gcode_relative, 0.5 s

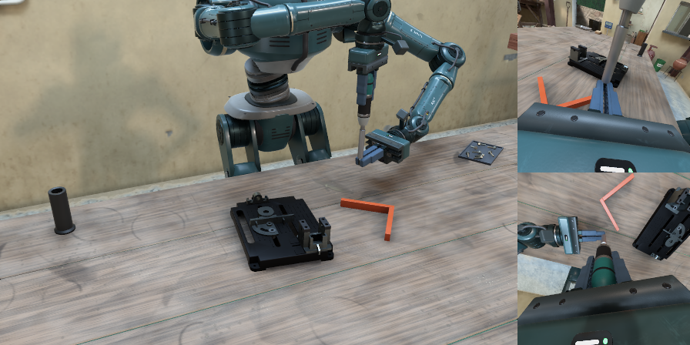R 411 34 276, 1 1 -100, 50 -87 -1, 30. L 411 44 107, 26 -95 -17, -96 -26 0, 4. Base. Camera 1364 -634 655, -82 34 -45, 38 92 0

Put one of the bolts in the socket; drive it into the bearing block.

T1 G91 G1 X1.6 Y-1.9 Z6.3 A0.0 B0.0 C0.0 S0.0
T2 G91 G1 X-2.6 Y10.8 Z0.9 A0.2 B0.2 C-0.1 S9.7
